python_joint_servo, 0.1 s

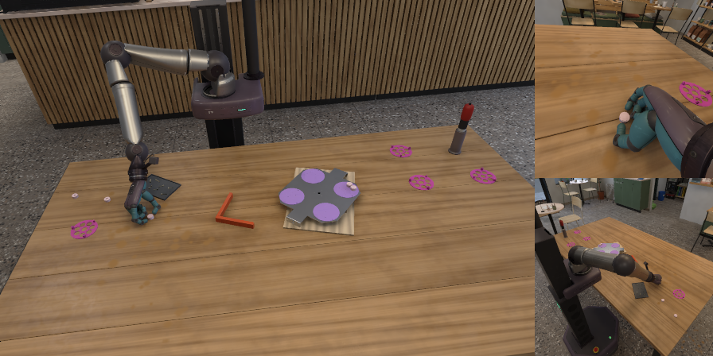R joints 79 75 45 101 1 -8 -30, 516 -255 -3, 27 40 -88, 83 -55 0, 17, tips 17 25 106, 17 70 108, 6 44 74, -10 40 66, -21 39 60. Torso joints 679. Base. Camera 1453 87 877, -78 5 -62, 10 99 -4
arm.servo_j([1.383, 1.307, 0.781, 1.766, 0.020, -0.148, -0.517])
arm.gripper.move(0.017)
arm.move_thumb(0.017, 0.025, 0.106)
arm.move_index(0.017, 0.070, 0.108)
arm.move_middle(0.006, 0.044, 0.074)
arm.move_ring(-0.010, 0.040, 0.066)
arm.move_little(-0.021, 0.039, 0.060)
torso.move(0.679)
base.move(0.000, 0.000, 0.000)

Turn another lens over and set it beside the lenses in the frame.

arm.servo_j([1.172, 1.146, 0.604, 1.803, 0.142, -0.248, -0.495])
arm.gripper.move(0.018)
arm.move_thumb(0.017, 0.024, 0.107)
arm.move_index(0.017, 0.071, 0.108)
arm.move_little(-0.020, 0.039, 0.059)
